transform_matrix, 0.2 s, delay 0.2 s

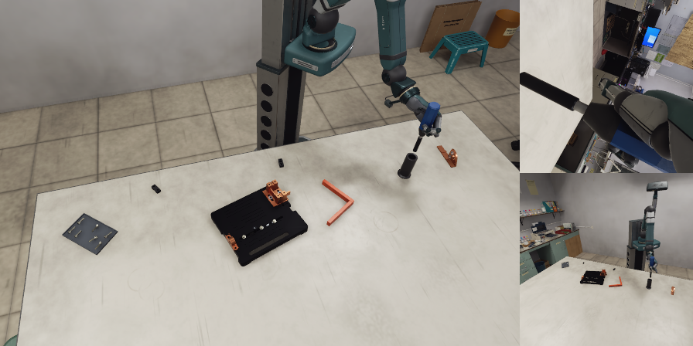R 584 -271 228, 39 -81 -44, 90 43 0, 0, tips 65 96 79, 21 43 88, 5 37 79. Base. Camera 612 -1255 1047, -36 54 -76, 83 56 0
matrix: -0.184 0.904 0.387 0.584 0.396 0.428 -0.812 -0.271 -0.900 0.004 -0.436 0.228; gripper: 0.000; thumb: 0.065 0.096 0.079; index: 0.021 0.043 0.088; middle: 0.005 0.037 0.079
base: 0.000 0.000 0.000

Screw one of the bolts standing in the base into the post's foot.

matrix: -0.185 0.903 0.387 0.584 0.400 0.429 -0.810 -0.271 -0.898 0.005 -0.441 0.232; thumb: 0.064 0.096 0.080; index: 0.021 0.041 0.079; middle: 0.005 0.038 0.069
